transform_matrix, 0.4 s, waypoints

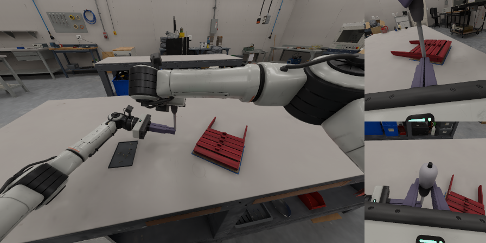R 610 50 222, 82 -14 -56, -17 -99 0, 30. L 600 62 83, 1 -98 -20, -100 -1 0, 1. Base. Camera 158 3 448, 82 3 -57, 4 -100 0
right matrix: 0.554 -0.168 0.816 0.610 -0.093 -0.986 -0.139 0.050 0.828 0.001 -0.561 0.222; gripper: 0.030
left matrix: 0.006 -1.000 0.008 0.600 -0.202 -0.009 -0.979 0.062 0.979 0.005 -0.202 0.083; gripper: 0.001
base: 0.000 0.000 0.000

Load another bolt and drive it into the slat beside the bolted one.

right matrix: 0.555 -0.168 0.814 0.610 -0.095 -0.986 -0.139 0.050 0.826 -0.001 -0.564 0.222; gripper: 0.020
left matrix: 0.004 -1.000 0.007 0.599 -0.192 -0.008 -0.981 0.062 0.981 0.003 -0.192 0.086; gripper: 0.000
